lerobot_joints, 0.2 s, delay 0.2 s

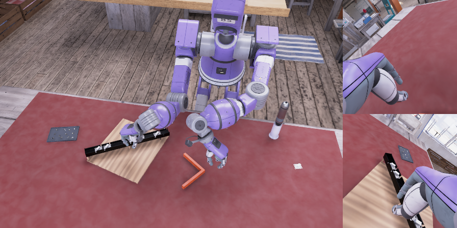R joints 80 -2 15 73 -55 -113 70, 577 -361 95, 0 0 -100, -25 -97 0, 9, tips 15 30 124, 15 64 125, 6 44 74, -10 40 66. L joints 115 -2 -91 55 56 -110 128, 611 28 96, 0 0 -100, -25 -97 0, 9, tips 15 -29 125, 15 -64 126, 6 -43 74, -10 -40 66. Torso joints 351. Base. Camera 1332 -12 1082, -70 -15 -70, -20 98 -1
{"right_j1.pos": 80.4, "right_j2.pos": -1.7, "right_j3.pos": 14.6, "right_j4.pos": 73.5, "right_j5.pos": -54.8, "right_j6.pos": -112.7, "right_j7.pos": 69.8, "right_grip.pos": 10, "right_thumb_x.pos": 15.0, "right_thumb_y.pos": 29.6, "right_thumb_z.pos": 124.3, "right_index_x.pos": 15.3, "right_index_y.pos": 63.6, "right_index_z.pos": 125.4, "right_middle_x.pos": 6.2, "right_middle_y.pos": 44.0, "right_middle_z.pos": 74.2, "right_ring_x.pos": -9.9, "right_ring_y.pos": 40.2, "right_ring_z.pos": 66.0, "left_j1.pos": 114.7, "left_j2.pos": -1.7, "left_j3.pos": -90.6, "left_j4.pos": 54.8, "left_j5.pos": 56.1, "left_j6.pos": -110.1, "left_j7.pos": 128.5, "left_grip.pos": 10, "left_thumb_x.pos": 15.3, "left_thumb_y.pos": -29.2, "left_thumb_z.pos": 124.6, "left_index_x.pos": 15.1, "left_index_y.pos": -63.9, "left_index_z.pos": 125.5, "left_middle_x.pos": 6.3, "left_middle_y.pos": -43.4, "left_middle_z.pos": 74.2, "left_ring_x.pos": -10.0, "left_ring_y.pos": -40.1, "left_ring_z.pos": 65.9, "t1.pos": 351.1, "forward.pos": 0.0, "left.pos": 0.0, "turn_left.pos": 0.0}

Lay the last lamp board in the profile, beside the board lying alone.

{"right_j1.pos": 80.4, "right_j2.pos": -1.7, "right_j3.pos": 14.6, "right_j4.pos": 73.5, "right_j5.pos": -54.8, "right_j6.pos": -112.7, "right_j7.pos": 69.8, "right_grip.pos": 9, "right_thumb_x.pos": 15.4, "right_thumb_y.pos": 29.6, "right_thumb_z.pos": 124.1, "right_index_x.pos": 14.9, "right_index_y.pos": 63.0, "right_index_z.pos": 125.6, "right_middle_x.pos": 6.1, "right_middle_y.pos": 43.2, "right_middle_z.pos": 73.9, "right_ring_x.pos": -10.0, "right_ring_y.pos": 40.3, "right_ring_z.pos": 65.5, "left_j1.pos": 114.9, "left_j2.pos": 0.7, "left_j3.pos": -90.8, "left_j4.pos": 58.6, "left_j5.pos": 55.6, "left_j6.pos": -109.5, "left_j7.pos": 127.2, "left_grip.pos": 10, "left_thumb_x.pos": 15.2, "left_thumb_y.pos": -29.4, "left_thumb_z.pos": 124.6, "left_index_x.pos": 14.7, "left_index_y.pos": -63.8, "left_index_z.pos": 125.4, "left_middle_x.pos": 6.3, "left_middle_y.pos": -43.5, "left_middle_z.pos": 74.4, "left_ring_x.pos": -10.0, "left_ring_y.pos": -40.2, "left_ring_z.pos": 66.2, "t1.pos": 351.1, "forward.pos": -0.1, "left.pos": 0.1, "turn_left.pos": 0.0}
